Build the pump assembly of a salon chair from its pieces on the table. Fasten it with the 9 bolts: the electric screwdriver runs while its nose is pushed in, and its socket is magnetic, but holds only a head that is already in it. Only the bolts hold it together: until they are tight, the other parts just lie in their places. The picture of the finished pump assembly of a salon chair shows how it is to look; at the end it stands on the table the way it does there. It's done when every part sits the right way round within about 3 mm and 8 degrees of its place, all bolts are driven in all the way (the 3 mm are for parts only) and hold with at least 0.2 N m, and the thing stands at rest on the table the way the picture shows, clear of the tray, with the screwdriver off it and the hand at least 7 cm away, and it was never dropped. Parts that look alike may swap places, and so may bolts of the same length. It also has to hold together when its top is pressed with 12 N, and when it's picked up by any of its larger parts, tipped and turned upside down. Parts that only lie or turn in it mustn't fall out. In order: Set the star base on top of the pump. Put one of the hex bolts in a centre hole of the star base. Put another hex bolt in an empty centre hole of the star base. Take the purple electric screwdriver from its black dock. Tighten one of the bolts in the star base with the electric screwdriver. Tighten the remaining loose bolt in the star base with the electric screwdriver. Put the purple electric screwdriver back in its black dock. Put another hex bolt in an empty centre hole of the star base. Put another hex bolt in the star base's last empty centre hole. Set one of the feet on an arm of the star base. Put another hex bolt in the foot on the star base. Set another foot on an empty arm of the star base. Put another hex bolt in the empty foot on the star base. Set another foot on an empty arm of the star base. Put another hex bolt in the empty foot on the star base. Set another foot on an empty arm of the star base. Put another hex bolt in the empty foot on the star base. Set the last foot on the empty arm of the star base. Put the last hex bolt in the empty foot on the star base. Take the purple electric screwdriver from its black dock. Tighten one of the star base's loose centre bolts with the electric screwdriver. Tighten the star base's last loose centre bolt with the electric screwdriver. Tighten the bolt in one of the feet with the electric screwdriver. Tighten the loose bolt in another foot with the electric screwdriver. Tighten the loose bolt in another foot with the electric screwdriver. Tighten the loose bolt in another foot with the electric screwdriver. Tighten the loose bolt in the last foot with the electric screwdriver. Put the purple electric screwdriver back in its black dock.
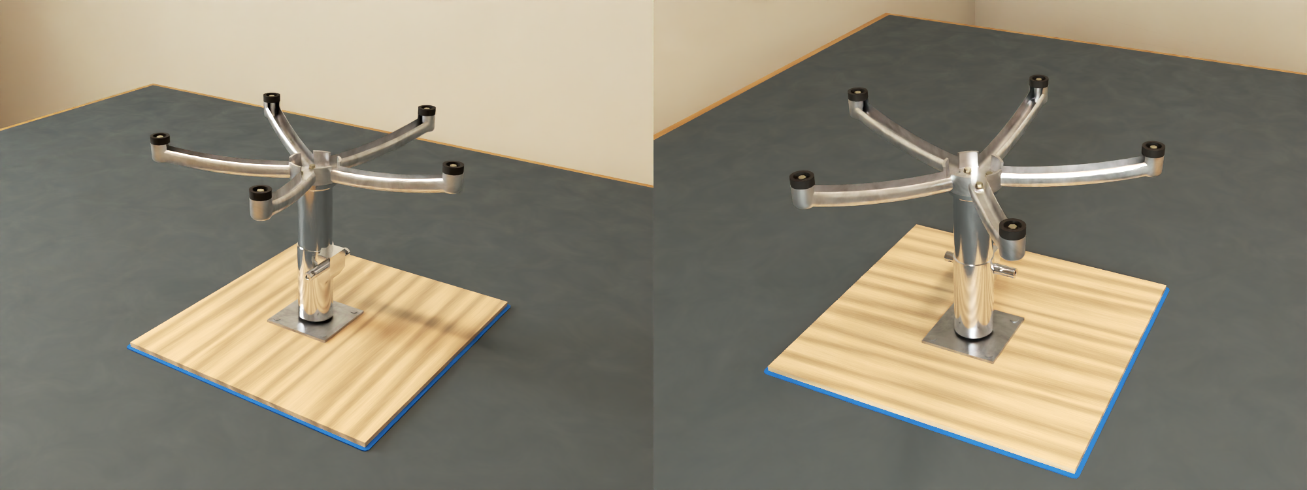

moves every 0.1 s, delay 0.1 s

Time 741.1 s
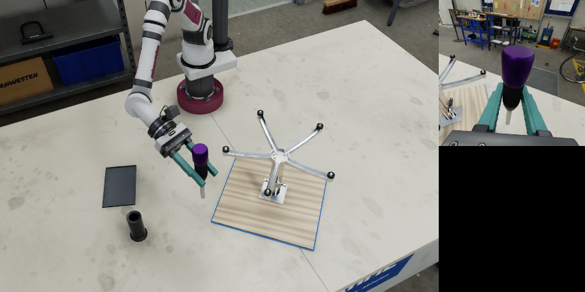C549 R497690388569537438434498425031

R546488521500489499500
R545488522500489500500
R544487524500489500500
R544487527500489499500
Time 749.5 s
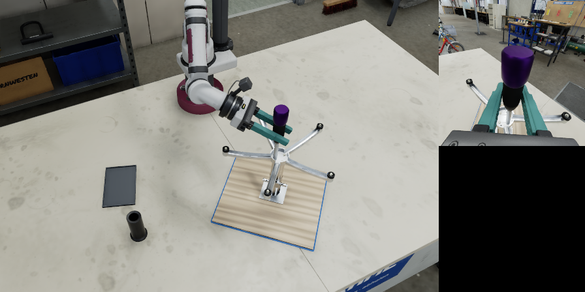C549 R543687418589536471469499405031

hold
hold
R500504500
hold
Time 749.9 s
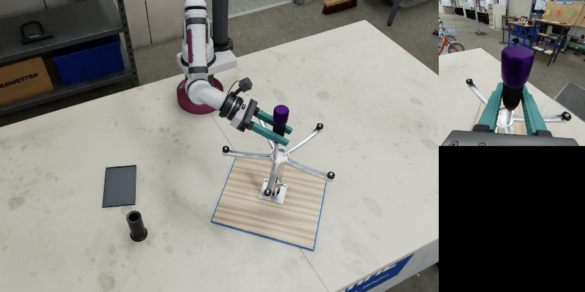C549 R543687418589536471469499405031

hold
hold
hold
hold
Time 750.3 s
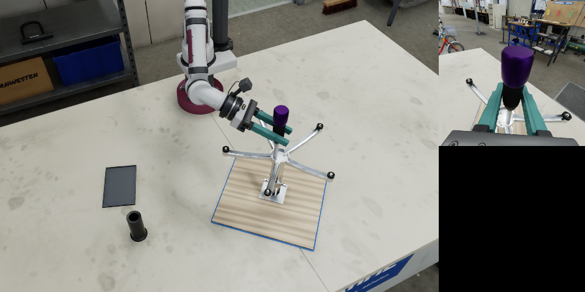C549 R543687418589536471469499405031

hold
R500504500
hold
hold
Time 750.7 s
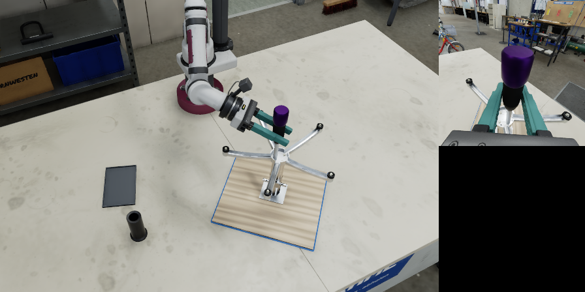C549 R543687418589536471469499405031

hold
hold
hold
hold
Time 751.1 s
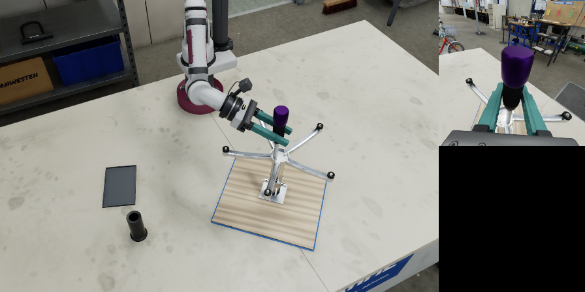C549 R543688418589536471469499405031

hold
hold
hold
hold
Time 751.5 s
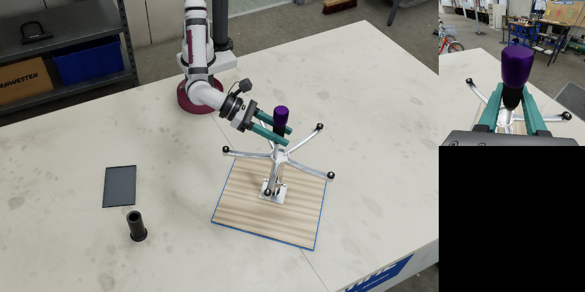C549 R543688418589536471469499405031

hold
hold
hold
hold
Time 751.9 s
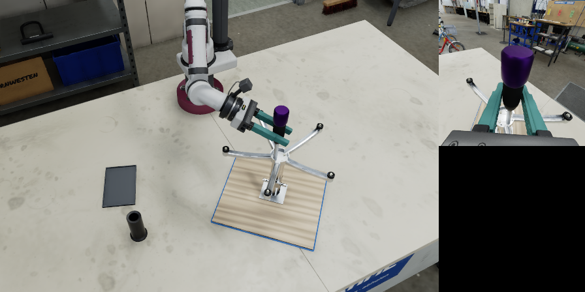C549 R544688418589537472470499405031

hold
hold
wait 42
R500501500
R499499500
